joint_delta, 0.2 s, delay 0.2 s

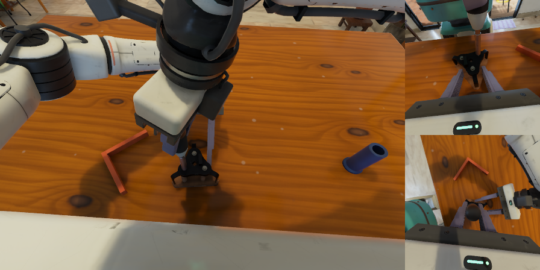R joints 101 12 -79 116 -82 86 -141, 306 62 180, 8 23 -97, 92 -39 -2, 33. L joints 84 8 -107 62 -47 101 -126, 340 34 25, -76 -3 -65, -3 100 0, 56. Torso joints 259. Base. Head 4 57. Camera 138 4 455, 55 4 -84, 6 -100 0

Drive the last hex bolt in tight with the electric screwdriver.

R497511495528480490515467 L495502495506489486499500 T499
